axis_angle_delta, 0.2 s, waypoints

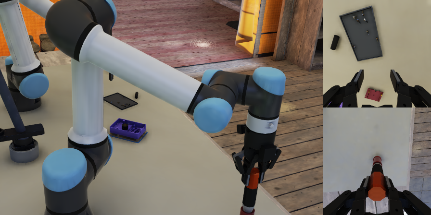R 510 -644 216, 0 0 -100, 100 -9 0, 33. L 415 364 102, 2 10 -100, -99 -12 -3, 60. Camera -117 -1371 876, 39 80 -45, 91 -41 4

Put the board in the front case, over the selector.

right position: 0.0 0.0 -0.1; gripper: 2.3
left position: -0.2 5.2 0.0; rotation: 0.29 0.09 -0.95 5.3
